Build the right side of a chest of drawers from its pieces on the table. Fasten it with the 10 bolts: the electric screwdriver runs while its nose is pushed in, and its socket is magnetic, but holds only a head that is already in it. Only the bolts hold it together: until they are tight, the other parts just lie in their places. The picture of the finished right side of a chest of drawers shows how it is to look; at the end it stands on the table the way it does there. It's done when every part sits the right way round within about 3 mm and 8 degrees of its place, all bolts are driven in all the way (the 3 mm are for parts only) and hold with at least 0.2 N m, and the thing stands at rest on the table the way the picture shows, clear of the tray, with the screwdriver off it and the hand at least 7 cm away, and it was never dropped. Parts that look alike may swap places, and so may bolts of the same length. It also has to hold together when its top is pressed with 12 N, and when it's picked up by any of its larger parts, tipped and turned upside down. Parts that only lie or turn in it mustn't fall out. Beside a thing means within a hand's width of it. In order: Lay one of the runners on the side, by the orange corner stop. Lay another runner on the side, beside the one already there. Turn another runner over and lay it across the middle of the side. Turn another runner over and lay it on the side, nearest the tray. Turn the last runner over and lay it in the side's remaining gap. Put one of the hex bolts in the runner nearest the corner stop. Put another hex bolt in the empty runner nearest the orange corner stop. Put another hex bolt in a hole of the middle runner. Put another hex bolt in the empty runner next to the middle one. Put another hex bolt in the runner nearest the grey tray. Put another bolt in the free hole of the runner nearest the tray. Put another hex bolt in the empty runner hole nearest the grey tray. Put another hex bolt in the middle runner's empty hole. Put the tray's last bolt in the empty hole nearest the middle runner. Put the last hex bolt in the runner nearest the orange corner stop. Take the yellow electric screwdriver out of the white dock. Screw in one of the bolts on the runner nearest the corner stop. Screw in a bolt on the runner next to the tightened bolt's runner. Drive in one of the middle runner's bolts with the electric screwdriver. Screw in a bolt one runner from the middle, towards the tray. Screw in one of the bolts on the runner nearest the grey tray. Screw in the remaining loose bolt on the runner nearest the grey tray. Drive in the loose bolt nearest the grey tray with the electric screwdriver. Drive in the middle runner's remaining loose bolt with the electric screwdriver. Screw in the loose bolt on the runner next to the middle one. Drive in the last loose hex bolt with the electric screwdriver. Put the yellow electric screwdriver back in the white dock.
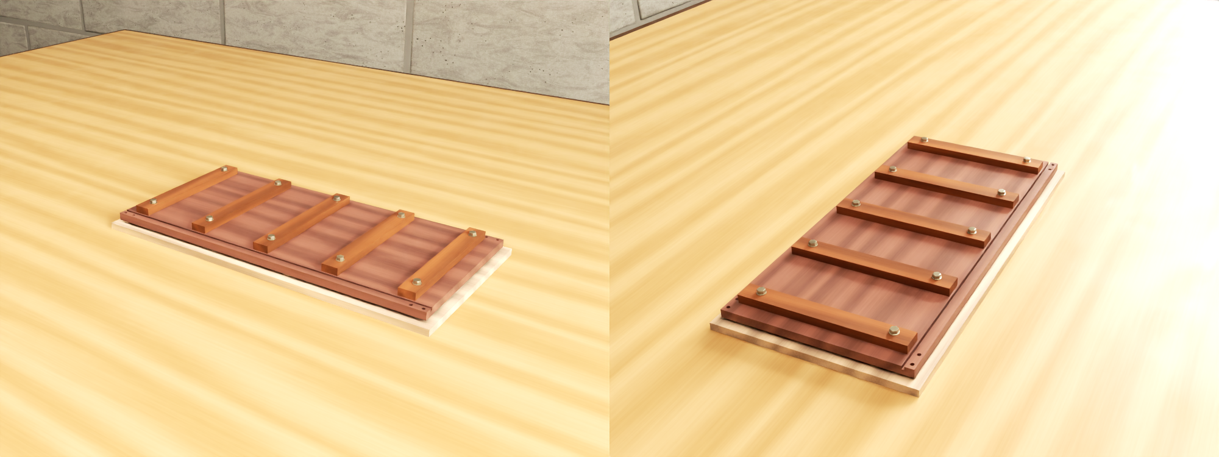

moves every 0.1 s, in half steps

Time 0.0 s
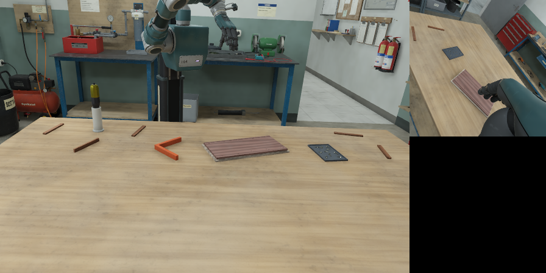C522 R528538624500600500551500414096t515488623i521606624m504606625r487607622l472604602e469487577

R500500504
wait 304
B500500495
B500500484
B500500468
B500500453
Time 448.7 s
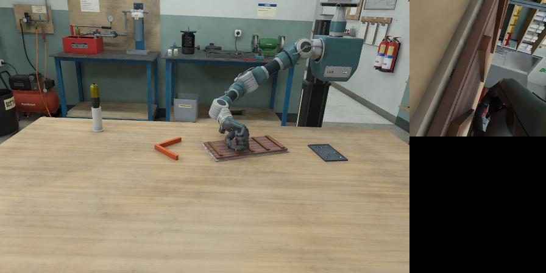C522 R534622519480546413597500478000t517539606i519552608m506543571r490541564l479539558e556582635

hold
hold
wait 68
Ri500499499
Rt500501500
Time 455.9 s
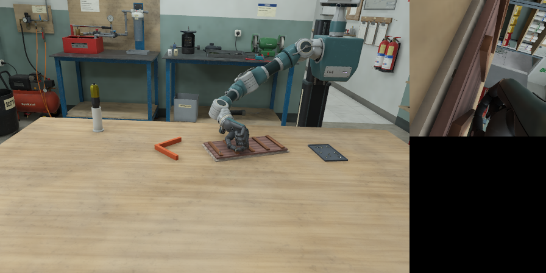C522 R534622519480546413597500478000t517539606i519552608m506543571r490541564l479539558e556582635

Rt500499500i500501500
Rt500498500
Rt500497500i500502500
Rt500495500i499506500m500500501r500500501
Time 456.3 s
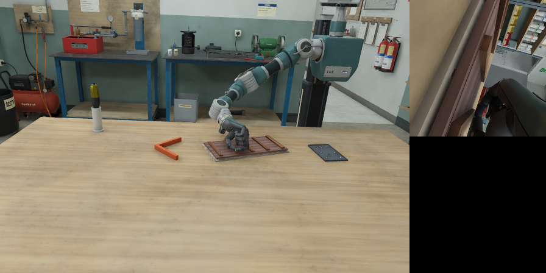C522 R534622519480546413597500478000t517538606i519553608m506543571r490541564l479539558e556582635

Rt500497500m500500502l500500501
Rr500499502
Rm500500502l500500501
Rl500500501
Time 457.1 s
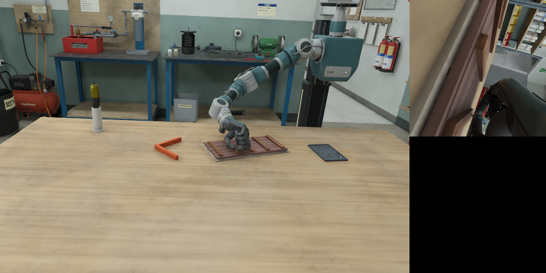C522 R534621519480546413597500478001t517535606i518559608m506543574r490540566l479539559e555582635

R500482504
R502488502
hold
R504498502
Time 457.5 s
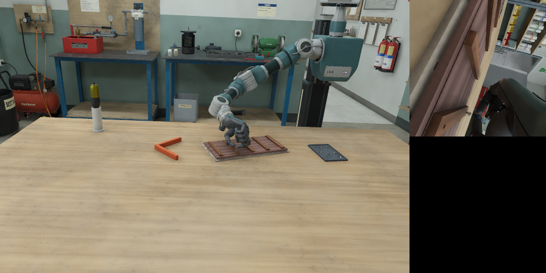C522 R533619519480546413597500478001t517535606i518559608m506543574r490540566l479539559e555581636

hold
hold
hold
hold
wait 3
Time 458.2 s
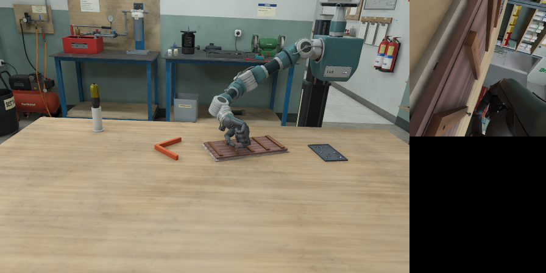C522 R534619519480546413597500478001t517535606i518559608m506543574r490540566l479539559e555581636

hold
hold
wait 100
R502486502
R502468502
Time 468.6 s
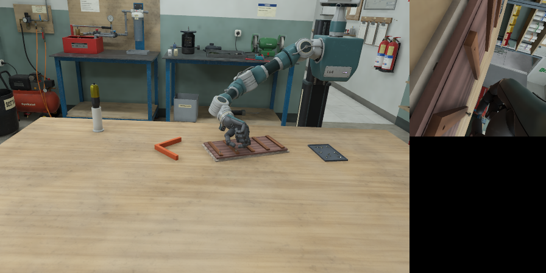C522 R534618519480546413597500478001t517535606i518559608m506543574r490540566l479539559e555581636

R500446504
R502434504
R504436502
R504450502
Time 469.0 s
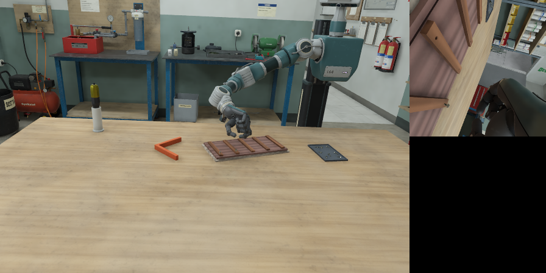C522 R534607519480546413597500478001t517535606i518559608m506543574r490540566l479539559e552576638

R504470502
hold
hold
hold
hold
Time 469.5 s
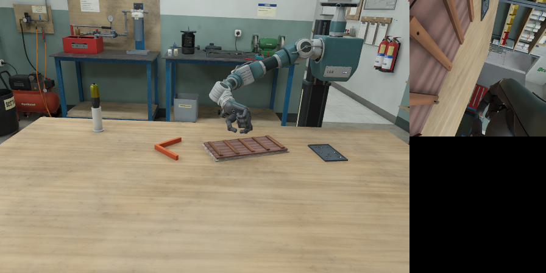C522 R534604519480546413597500478001t517535606i518559608m506543574r490540566l479539559e551574639

hold
B500498500
B500492500
B500483499
B499474499
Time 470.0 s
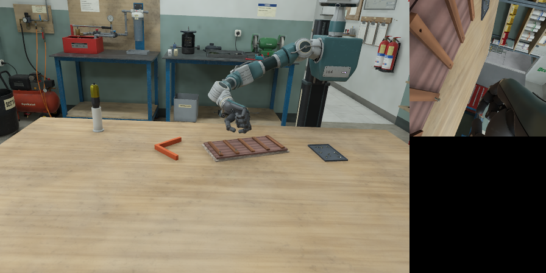C522 R531604519480546413597500478001t517535606i518559608m506543574r490540566l479539559e548575639

B499467499
B499461499
B499456499
B499453498
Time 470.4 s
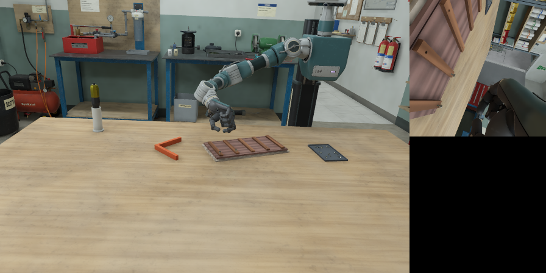C522 R516604519480546413597500477001t517535606i518559608m506543574r490540566l479539559e533575639

B499452499
R502496504 B499452498
B499454499
B499458499
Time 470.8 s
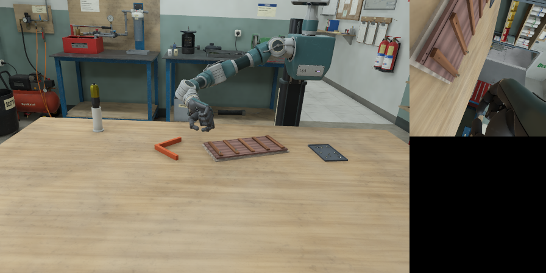C522 R498604520479546414597500477001t517535606i518559608m506543574r490540566l479539559e513574640

B499463499
B500469499
B500476499
B500484500
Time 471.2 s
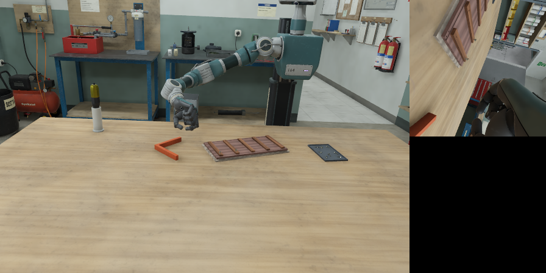C522 R482604521479546414597500477001t517535606i518559608m506543574r490540566l479539559e500574641

hold
hold
hold
R502498502
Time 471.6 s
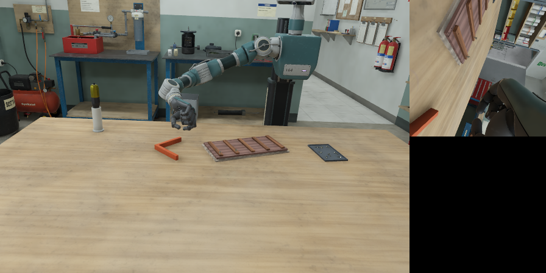C522 R481603521479546414597500477001t517535606i518559608m506543574r490540566l479539559e498574641

hold
hold
hold
hold
hold
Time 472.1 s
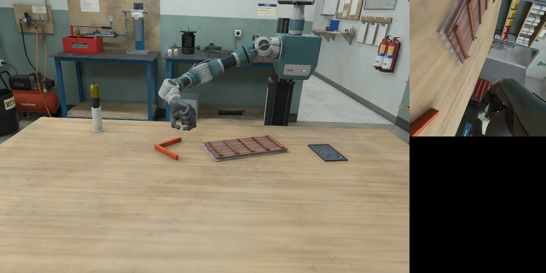C522 R480604521479546414597500477001t517535606i518559608m506543574r490540566l479539559e499574641

hold
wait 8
R508492503
R520478505504496500500
R541468509510492497500
